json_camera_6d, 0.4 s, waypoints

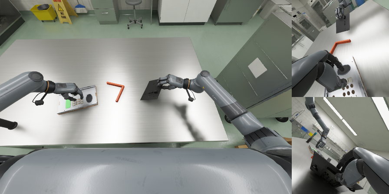R 92 -68 687, -71 19 68, -66 -51 -55, 10, tips 17 35 122, 25 62 124, 6 61 124, -14 43 57. L -415 5 666, 0 50 86, -86 45 -26, 11, tips 17 -27 124, 25 -66 125, 6 -44 75, -13 -40 66. Base. Head 0 60. Camera 649, 0 -50 -87
{"right": {"position": [0.092, -0.068, 0.687], "rotation": [-0.240, 0.840, -0.486, -0.664, -0.508, -0.549], "gripper": 0.010, "thumb": [0.017, 0.035, 0.122], "index": [0.025, 0.062, 0.124], "middle": [0.006, 0.061, 0.124], "ring": [-0.014, 0.043, 0.057]}, "left": {"position": [-0.415, 0.005, 0.666], "rotation": [0.517, 0.738, -0.434, -0.856, 0.448, -0.258], "gripper": 0.011, "thumb": [0.017, -0.027, 0.124], "index": [0.025, -0.066, 0.125], "middle": [0.006, -0.044, 0.075], "ring": [-0.013, -0.040, 0.066]}, "base": [0.000, 0.000, 0.000], "head": [-0.002, 1.046]}

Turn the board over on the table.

{"right": {"position": [0.105, -0.048, 0.709], "rotation": [-0.239, 0.840, -0.486, -0.664, -0.507, -0.550], "gripper": 0.009, "thumb": [0.017, 0.036, 0.123], "index": [0.025, 0.062, 0.125], "middle": [0.006, 0.062, 0.124], "ring": [-0.014, 0.043, 0.057]}, "left": {"position": [-0.415, 0.005, 0.665], "rotation": [0.517, 0.738, -0.433, -0.856, 0.448, -0.258], "gripper": 0.011, "thumb": [0.017, -0.027, 0.124], "index": [0.025, -0.066, 0.125], "middle": [0.006, -0.044, 0.074], "ring": [-0.013, -0.040, 0.067]}, "base": [0.000, 0.000, 0.000], "head": [-0.004, 1.046]}
